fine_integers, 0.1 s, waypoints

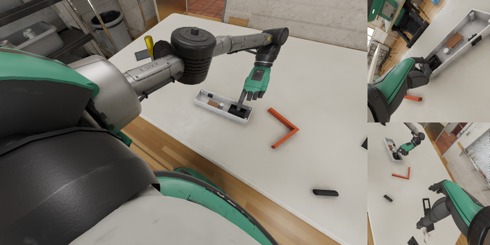R 404 -408 317, 0 0 -100, 76 65 0, 96, tips 15 -12 123, 21 102 125, 4 106 125, -13 106 121, -28 104 102. L 547 46 48, 7 -17 -98, 100 6 6, 0, tips 32 -78 94, 29 -110 122, 5 -40 64, -10 -38 59, -22 -37 54. Base. Head 35 54. Camera 122 42 492, 35 34 -87, 57 -82 -9
40445,-40842,31652,-13129,-28499,-45,9600,1500,-1219,12296,2084,10199,12541,428,10650,12491,-1285,10636,12147,-2772,10450,10210,54732,4600,4772,20445,21504,-1112,0,3231,-7799,9420,2894,-10986,12152,534,-4039,6375,-990,-3794,5852,-2226,-3726,5443,0,0,0,6165,9430

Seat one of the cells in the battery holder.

40435,-40826,31662,-13095,-28580,-44,9600,1487,-1244,12326,2144,10513,12458,431,10666,12488,-1289,10652,12143,-2764,10472,10214,54726,4578,4635,20439,21466,-1157,0,3231,-7810,9417,2874,-11025,12069,513,-4059,6366,-997,-3808,6020,-2216,-3717,5439,3,-29,0,6027,9431
